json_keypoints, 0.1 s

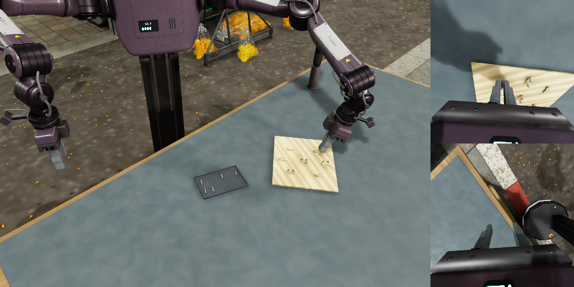R 504 -330 156, 0 0 -100, -100 0 0, 44. L 502 479 28, -8 -32 -94, 94 -34 4, 6. Base. Camera 1271 -79 772, -75 18 -64, 24 97 -1
{"right": {"points": [503.9, -330.4, 275.9, 536.0, -330.3, 156.0, 472.0, -330.2, 155.9]}, "left": {"points": [511.4, 518.1, 140.6, 513.8, 474.8, 28.0, 489.3, 483.8, 27.0]}, "base": [0.0, 0.0, 0.000]}

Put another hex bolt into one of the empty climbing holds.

{"right": {"points": [503.9, -330.5, 275.9, 536.0, -330.2, 156.0, 472.1, -330.1, 155.9]}, "left": {"points": [512.3, 518.1, 138.6, 511.9, 475.9, 25.8, 493.1, 482.8, 25.1]}}
